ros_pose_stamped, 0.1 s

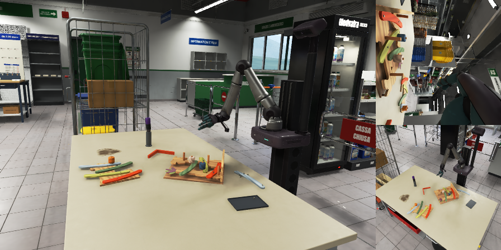R 482 -170 192, 90 -15 -42, 33 86 39, 94, tips 16 -8 124, 23 101 125, 6 102 125, -10 40 66, -21 39 59. Base. Camera 1203 1310 573, -38 -90 -22, -92 39 3
pose: {position: {x: 0.4818, y: -0.1697, z: 0.1921}, orientation: {x: 0.255, y: 0.802, z: 0.075, w: 0.535}}
gripper: {position: 0.0942}
thumb: {thumb_x: 0.0155, thumb_y: -0.0078, thumb_z: 0.1241}
index: {index_x: 0.0234, index_y: 0.1009, index_z: 0.1255}
middle: {middle_x: 0.0063, middle_y: 0.1018, middle_z: 0.1251}
ring: {ring_x: -0.0102, ring_y: 0.0403, ring_z: 0.0655}
little: {little_x: -0.0211, little_y: 0.0391, little_z: 0.0594}
base: {forward: 0.0000, left: 0.0000, turn_left: 0.000}

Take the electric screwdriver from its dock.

pose: {position: {x: 0.5084, y: -0.2056, z: 0.1949}, orientation: {x: 0.347, y: 0.768, z: 0.102, w: 0.528}}
gripper: {position: 0.0916}
thumb: {thumb_x: 0.0154, thumb_y: -0.0069, thumb_z: 0.1240}
index: {index_x: 0.0235, index_y: 0.1007, index_z: 0.1253}
middle: {middle_x: 0.0063, middle_y: 0.1006, middle_z: 0.1251}
ring: {ring_x: -0.0103, ring_y: 0.0403, ring_z: 0.0656}
little: {little_x: -0.0210, little_y: 0.0390, little_z: 0.0589}
base: {forward: 0.0000, left: 0.0002, turn_left: 0.000}
